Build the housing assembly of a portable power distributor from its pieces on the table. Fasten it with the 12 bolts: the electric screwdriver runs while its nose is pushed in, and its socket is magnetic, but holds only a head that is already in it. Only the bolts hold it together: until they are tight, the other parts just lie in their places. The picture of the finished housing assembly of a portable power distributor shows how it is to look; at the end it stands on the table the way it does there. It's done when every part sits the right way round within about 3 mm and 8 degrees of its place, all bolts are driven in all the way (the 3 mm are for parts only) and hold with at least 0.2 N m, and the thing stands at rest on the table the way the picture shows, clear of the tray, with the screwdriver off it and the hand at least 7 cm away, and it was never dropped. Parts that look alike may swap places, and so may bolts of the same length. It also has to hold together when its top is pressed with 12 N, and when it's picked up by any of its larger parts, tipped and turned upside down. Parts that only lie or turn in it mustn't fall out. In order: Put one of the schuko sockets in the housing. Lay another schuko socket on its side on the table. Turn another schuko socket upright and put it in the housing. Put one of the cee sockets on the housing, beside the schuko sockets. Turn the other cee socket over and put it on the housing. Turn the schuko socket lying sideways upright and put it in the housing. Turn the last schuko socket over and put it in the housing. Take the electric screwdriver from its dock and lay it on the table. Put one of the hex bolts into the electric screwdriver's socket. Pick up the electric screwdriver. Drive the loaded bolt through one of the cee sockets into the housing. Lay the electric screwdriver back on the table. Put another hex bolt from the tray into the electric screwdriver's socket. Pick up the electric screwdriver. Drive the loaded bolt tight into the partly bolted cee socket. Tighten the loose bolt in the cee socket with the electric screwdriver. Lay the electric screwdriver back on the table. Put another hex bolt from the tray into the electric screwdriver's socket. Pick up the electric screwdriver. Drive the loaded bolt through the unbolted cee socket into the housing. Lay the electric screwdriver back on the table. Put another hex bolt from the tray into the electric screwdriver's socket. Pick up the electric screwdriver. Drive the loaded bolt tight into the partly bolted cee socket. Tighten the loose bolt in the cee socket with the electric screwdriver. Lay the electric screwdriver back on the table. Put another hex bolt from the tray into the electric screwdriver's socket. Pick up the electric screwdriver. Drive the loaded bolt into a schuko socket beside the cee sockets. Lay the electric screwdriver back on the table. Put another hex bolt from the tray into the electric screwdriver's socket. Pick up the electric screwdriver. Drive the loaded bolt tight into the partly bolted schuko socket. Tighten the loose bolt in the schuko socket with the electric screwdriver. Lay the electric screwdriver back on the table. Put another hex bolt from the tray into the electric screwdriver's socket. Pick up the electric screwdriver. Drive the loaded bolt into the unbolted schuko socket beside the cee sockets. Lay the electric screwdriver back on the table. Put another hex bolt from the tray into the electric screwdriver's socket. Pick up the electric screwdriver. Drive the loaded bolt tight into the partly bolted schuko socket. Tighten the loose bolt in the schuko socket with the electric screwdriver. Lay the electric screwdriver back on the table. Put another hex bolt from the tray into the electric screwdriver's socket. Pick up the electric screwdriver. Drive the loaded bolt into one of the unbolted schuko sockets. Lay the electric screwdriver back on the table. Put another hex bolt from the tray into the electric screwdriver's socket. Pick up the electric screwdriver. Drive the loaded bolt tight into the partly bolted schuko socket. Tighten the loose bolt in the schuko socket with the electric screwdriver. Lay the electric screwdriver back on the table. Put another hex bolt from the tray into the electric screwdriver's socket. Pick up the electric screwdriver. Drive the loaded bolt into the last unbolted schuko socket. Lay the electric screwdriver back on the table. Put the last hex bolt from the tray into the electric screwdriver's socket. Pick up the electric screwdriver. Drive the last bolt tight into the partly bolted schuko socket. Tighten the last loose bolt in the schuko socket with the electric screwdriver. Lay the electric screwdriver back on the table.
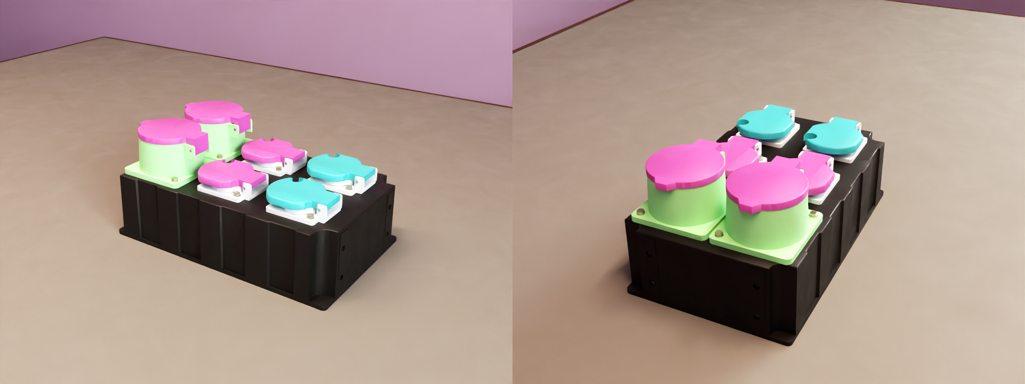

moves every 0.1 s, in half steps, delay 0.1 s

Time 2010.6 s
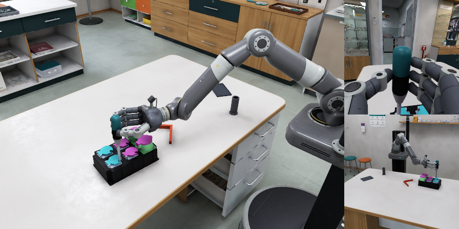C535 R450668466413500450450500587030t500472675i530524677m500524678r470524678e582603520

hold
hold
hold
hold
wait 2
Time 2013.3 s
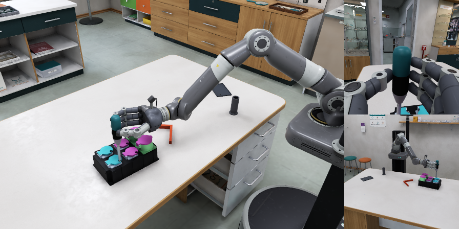C535 R450668466413500450450500587030t500472675i530524677m500524678r470524678e582603520

hold
hold
hold
hold
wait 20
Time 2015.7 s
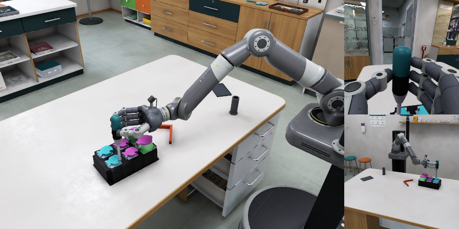C535 R450668466413500450450500587030t500472675i530524677m500524678r470524678e582603520

hold
hold
hold
hold
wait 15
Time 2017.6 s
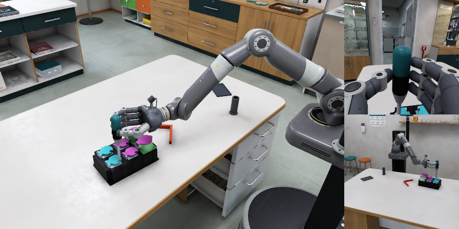C535 R450668466413500450450500587030t500472675i530524677m500524678r470524678e582603520

hold
hold
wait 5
Ri500488497
hold
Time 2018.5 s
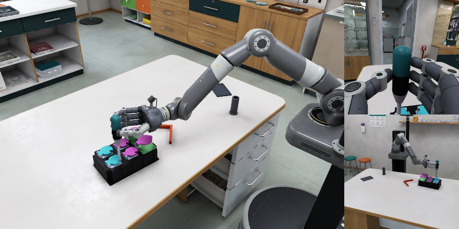C535 R450668466413500450450500587030t500472675i530525677m500524678r470524678e582603520

R503498500
R503500500
hold
R500502500
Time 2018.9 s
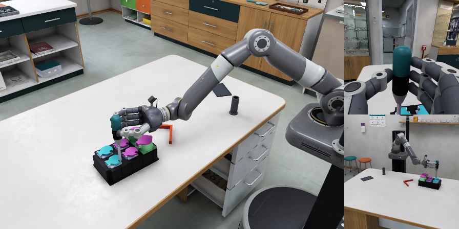C535 R451668466413500450450500587030t500472675i530525678m500524678r470524678e583603520

R503502500
R506502500
R502500501
R496498505
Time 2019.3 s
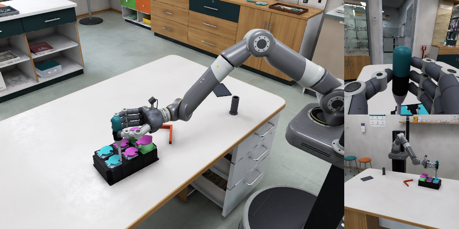C535 R451669466413500450450500587030t500472675i530525678m500524678r470524678e582603520

R496498502
R498498496
R502498494
R506500500
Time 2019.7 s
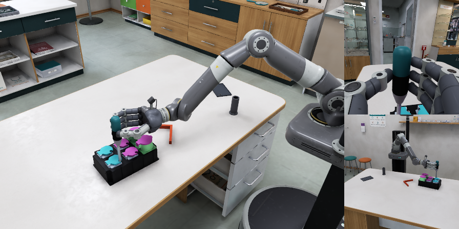C535 R450669466413499450450500587030t500472675i530525678m500524678r470524678e582604520

R506498505
R502500507
R496500502
R495500496
